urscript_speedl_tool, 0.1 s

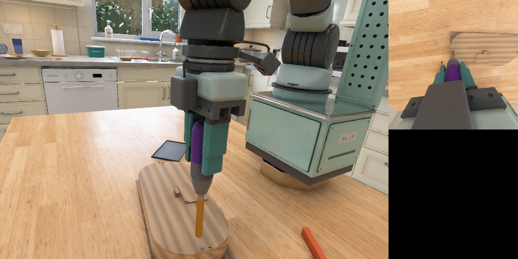R 23 154 301, 2 100 -1, -52 2 85, 34. Camera 370, 2 35 94, 100 -7 0

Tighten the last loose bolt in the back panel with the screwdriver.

speedl(in_tool([0.013, -0.022, 0.004, 0.00, 0.00, 0.00]), a=5)
rq_move(255)
